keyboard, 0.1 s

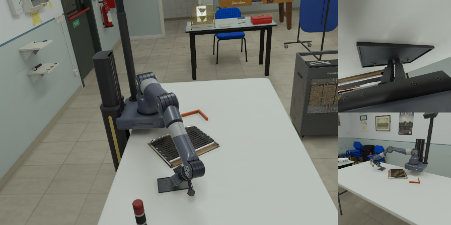R -74 966 1095, -45 71 55, -78 0 -63, 6. Base. Camera 986, -5 48 88, 100 10 0

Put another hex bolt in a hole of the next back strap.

> a1 r4 w1 x6
